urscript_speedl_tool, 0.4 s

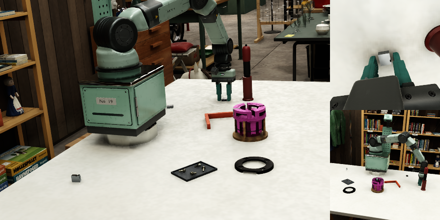R 209 590 2059, -2 100 -7, 94 0 -34, 32. Camera 603, -2 29 96, 100 8 0

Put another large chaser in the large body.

speedl(in_tool([0.001, 0.000, 0.002, 0.00, 0.00, 0.00]), a=5)
rq_move(255)
